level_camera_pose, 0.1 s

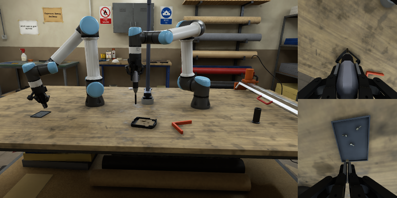R -721 437 1336, 13 97 20, -96 7 28, 2. L -83 225 1254, 0 100 1, 88 0 47, 32. Camera 1260, 0 28 96, 100 -1 0
R320609584513597520404507528002 L479556563500600501588500547032

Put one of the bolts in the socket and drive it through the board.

R331610580519597516402519507000 L473555564500600501588500547022
